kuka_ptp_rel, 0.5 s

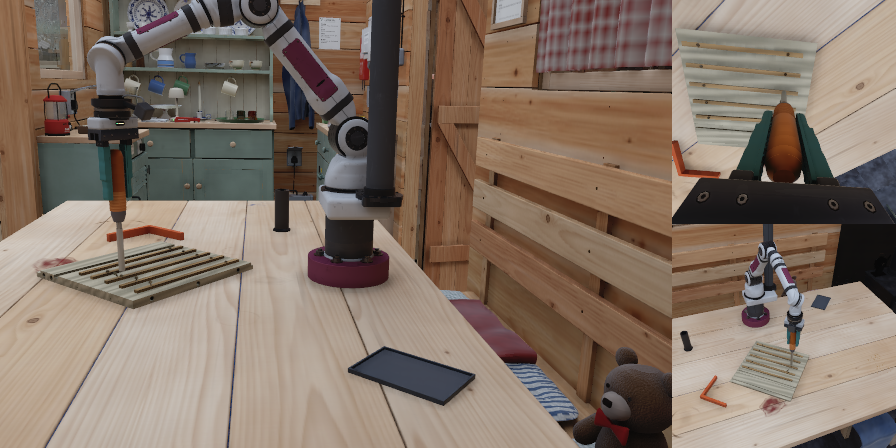R joints -7 32 84 -21 75 27, 446 52 946, -1 0 -100, 66 75 0, 30. Camera 188 1221 1149, -13 -97 -22, -99 12 2

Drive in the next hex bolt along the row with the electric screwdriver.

PTP_REL {A1 -3.00, A2 -4.05, A3 5.27, A4 0.49, A5 -1.63, A6 3.62}
GRIP(0.0)
